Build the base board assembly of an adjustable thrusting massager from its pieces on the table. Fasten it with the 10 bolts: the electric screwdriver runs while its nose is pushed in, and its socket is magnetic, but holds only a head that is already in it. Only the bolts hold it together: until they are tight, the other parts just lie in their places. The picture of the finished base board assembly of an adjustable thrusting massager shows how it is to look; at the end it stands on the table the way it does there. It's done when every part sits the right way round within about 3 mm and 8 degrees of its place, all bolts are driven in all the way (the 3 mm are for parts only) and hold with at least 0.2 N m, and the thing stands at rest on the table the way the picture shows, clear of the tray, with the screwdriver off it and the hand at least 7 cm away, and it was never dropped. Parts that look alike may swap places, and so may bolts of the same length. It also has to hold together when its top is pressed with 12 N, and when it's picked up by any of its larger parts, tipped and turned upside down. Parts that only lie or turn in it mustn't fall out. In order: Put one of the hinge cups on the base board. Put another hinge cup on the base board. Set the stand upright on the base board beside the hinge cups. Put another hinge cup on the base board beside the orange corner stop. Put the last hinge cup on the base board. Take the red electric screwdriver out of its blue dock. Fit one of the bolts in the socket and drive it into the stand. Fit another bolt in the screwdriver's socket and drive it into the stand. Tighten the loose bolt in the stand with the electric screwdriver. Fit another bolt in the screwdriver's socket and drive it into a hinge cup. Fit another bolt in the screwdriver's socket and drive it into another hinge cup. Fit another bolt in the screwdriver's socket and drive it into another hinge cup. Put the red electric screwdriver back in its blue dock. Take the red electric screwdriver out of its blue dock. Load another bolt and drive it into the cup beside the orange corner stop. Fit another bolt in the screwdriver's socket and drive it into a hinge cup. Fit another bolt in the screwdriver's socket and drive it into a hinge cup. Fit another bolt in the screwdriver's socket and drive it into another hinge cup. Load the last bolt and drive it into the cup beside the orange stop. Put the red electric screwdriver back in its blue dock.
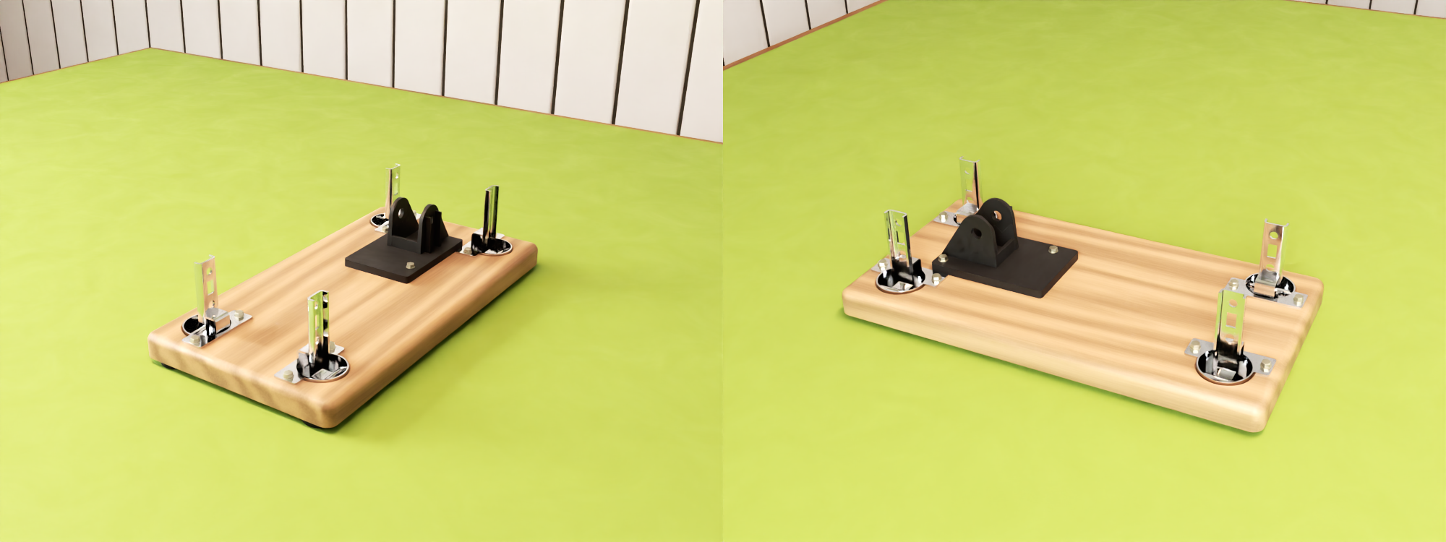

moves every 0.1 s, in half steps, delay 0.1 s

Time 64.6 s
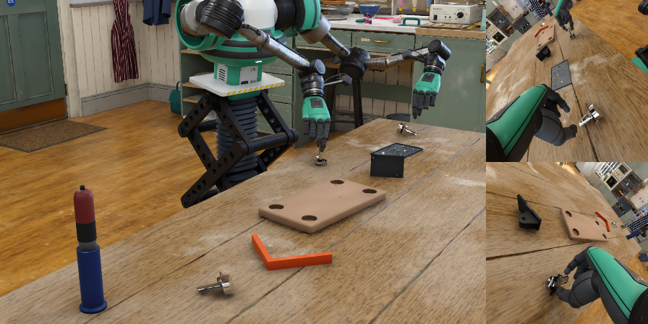C518 R558637700499600500507500400016t515525624i515568625m507544574r490540566l478539560e489545695 L646632776493600505549499587015t515474624i515432625m506457574r490460566l479461559e605603847

hold
R500500500
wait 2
Rt500503500i500497500
Rt500504500i500496500
Rt500504500i500496500
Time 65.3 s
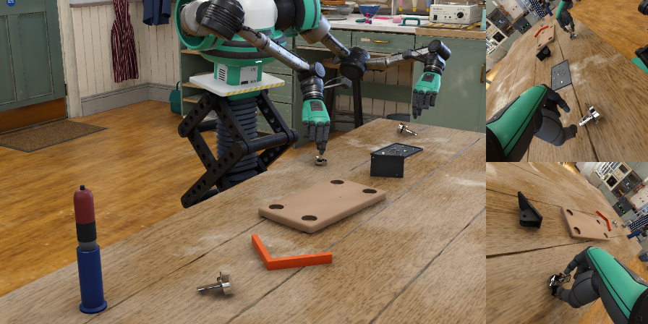C518 R558638700499600500507500400015t515526624i515567625m507544574r490540566l478539560e490547695 L646632776493600505549499587015t515474624i515432625m506457574r490460566l479461559e605603847

Rt500504500i501495500
Rt500503500i501496500
Rt499503500i500495500
Rt499503500i500495500
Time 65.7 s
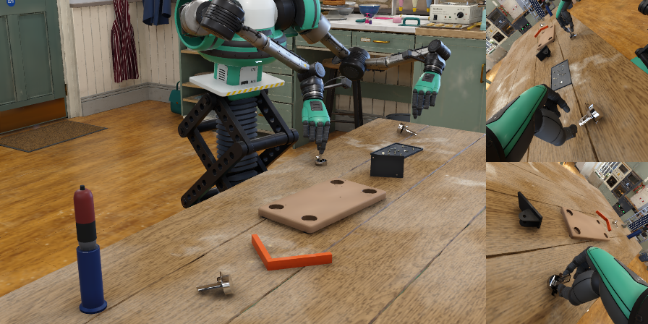C518 R558638700499600500507500400007t515531624i516562625m507544574r490540566l478539560e490546695 L646632776493600505549499587015t515474624i515432625m506457574r490460566l479461559e605603847

Rt500504500i499500500
Rt501502499i501497499
Rt501506498i501492497m500500497r500500497l501500498
hold
